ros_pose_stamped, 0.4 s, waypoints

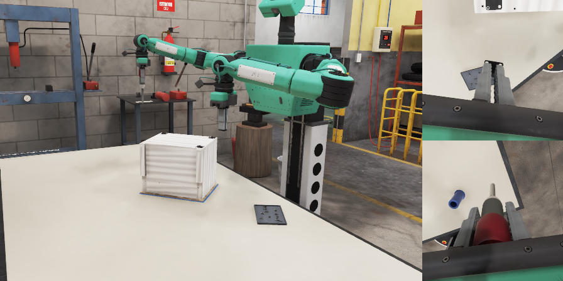R 397 -722 371, 0 0 -100, -35 -94 0, 36. L 540 173 288, 1 0 -100, -91 -42 0, 5. Base. Camera 1371 1211 559, -58 -78 -24, -80 60 2
right_pose: {position: {x: 0.3968, y: -0.7221, z: 0.3709}, orientation: {x: -0.984, y: 0.178, z: -0.001, w: 0.002}}
right_gripper: {position: 0.0360}
left_pose: {position: {x: 0.5404, y: 0.1731, z: 0.2880}, orientation: {x: -0.841, y: 0.541, z: -0.002, w: 0.001}}
left_gripper: {position: 0.0055}
base: {forward: 0.0000, left: 0.0000, turn_left: 0.000}

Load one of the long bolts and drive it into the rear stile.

right_pose: {position: {x: 0.3970, y: -0.7207, z: 0.3727}, orientation: {x: -0.984, y: 0.178, z: -0.001, w: 0.001}}
right_gripper: {position: 0.0267}
left_pose: {position: {x: 0.5406, y: 0.1747, z: 0.2876}, orientation: {x: -0.841, y: 0.540, z: -0.003, w: 0.001}}
left_gripper: {position: 0.0005}
base: {forward: 0.0000, left: 0.0002, turn_left: 0.001}
